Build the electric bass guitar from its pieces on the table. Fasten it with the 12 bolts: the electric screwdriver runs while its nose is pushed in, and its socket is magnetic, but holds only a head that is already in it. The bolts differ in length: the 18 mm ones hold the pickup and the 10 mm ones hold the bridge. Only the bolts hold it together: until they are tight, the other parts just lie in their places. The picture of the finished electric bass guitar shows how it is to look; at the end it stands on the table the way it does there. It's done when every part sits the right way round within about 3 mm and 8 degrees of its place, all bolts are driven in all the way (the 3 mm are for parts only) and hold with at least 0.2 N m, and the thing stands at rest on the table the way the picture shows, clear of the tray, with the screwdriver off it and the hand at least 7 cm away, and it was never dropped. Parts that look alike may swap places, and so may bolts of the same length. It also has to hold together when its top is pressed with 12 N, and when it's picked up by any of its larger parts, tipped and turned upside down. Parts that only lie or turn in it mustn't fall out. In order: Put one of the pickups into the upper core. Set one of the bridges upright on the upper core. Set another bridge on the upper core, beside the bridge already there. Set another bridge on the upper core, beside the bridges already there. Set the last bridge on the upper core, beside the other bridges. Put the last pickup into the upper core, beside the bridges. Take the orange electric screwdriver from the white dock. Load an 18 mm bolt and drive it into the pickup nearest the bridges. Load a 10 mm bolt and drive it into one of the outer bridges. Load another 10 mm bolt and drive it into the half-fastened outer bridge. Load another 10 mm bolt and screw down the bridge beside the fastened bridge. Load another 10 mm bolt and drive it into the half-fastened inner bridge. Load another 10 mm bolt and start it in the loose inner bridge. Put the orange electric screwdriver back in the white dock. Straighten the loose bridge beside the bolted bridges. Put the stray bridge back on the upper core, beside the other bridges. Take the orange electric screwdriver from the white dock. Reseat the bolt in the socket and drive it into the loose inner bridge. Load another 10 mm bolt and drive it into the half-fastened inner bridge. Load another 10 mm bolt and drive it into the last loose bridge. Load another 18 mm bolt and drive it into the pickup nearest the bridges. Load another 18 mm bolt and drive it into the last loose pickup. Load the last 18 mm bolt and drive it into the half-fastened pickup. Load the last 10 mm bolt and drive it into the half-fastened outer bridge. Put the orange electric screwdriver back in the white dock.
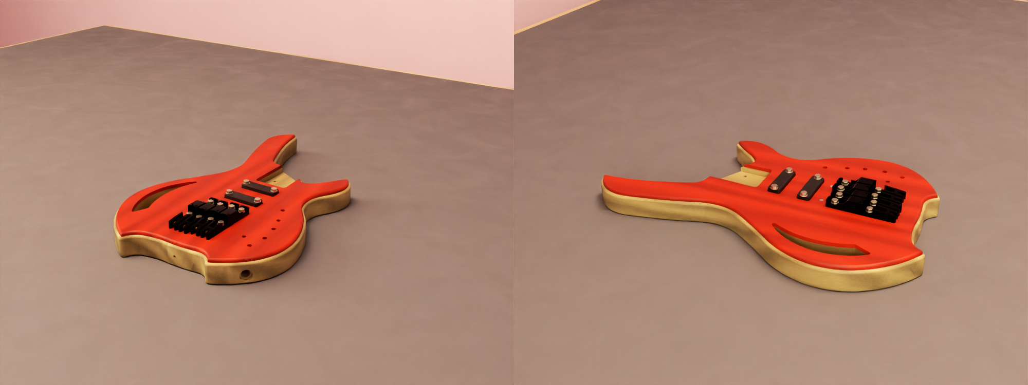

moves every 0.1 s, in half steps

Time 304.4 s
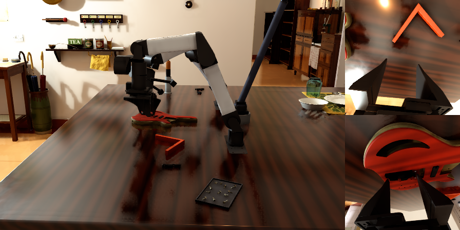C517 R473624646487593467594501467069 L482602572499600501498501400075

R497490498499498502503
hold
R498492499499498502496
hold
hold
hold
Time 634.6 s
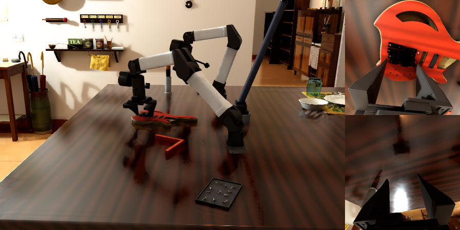C517 R526603733484599505484502401072 L472624641508599510594496466073

L494494501501504506496
L494492501503506507496
L494492501502506508500
hold
L497494501
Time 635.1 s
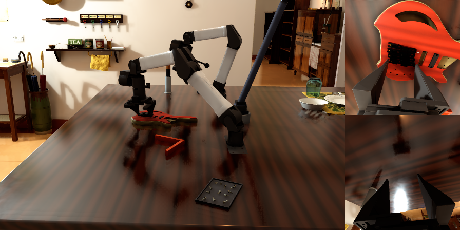C517 R526603733484599505484502401072 L472624641507599510593497465066

hold
L497496501
hold
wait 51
L496496502
L495498504
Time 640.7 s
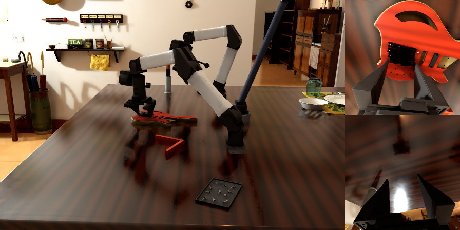C517 R526603733484599505484502401072 L472624641506599510593498464066

L495502504
L495504504
L495506504
hold
hold
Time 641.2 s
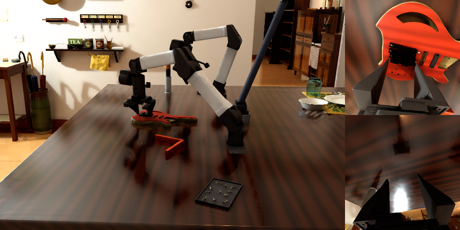C517 R526603733484599505484502401072 L471624642505599511593499464066

L496504502
hold
hold
hold
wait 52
L497504501
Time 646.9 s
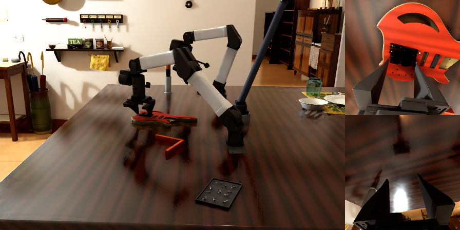C517 R526603733484599505484502401072 L471624642505599511593499464066

hold
L496504502
hold
L499504502
hold
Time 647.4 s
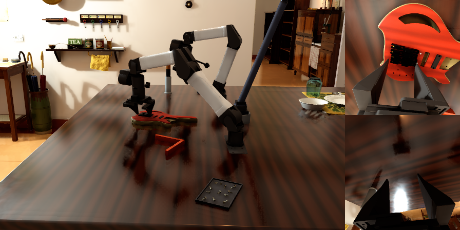C517 R526603733484599505484502401072 L471624642505599511593499464066

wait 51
L498504499
hold
L497504498
hold
L495504497
hold
hold
L497504498
hold
hold
hold
hold
hold
hold
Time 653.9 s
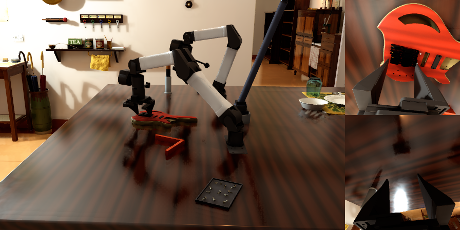C517 R526603733484599505484502401072 L470624642505599511593499464066

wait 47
L498498499
L501494496499502502506
L503488495
L506482492
L506474492
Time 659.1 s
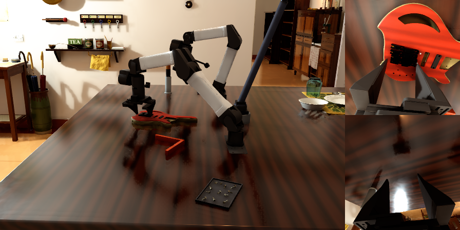C517 R526603733484599505484502401072 L470623642505599511593499464072

L506470492
L502474494
L499478497
L499486497
hold
